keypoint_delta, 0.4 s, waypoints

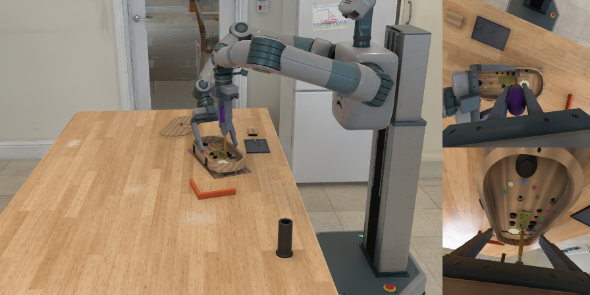R -17 734 1907, 26 70 -66, 93 0 37, 128. L 9 646 1892, 3 100 2, 53 0 -85, 34. Base. Camera 1562, 0 36 93, 100 1 0

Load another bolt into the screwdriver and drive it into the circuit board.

R500502500501500500501499501 L499506499495499509506499492 B500500500
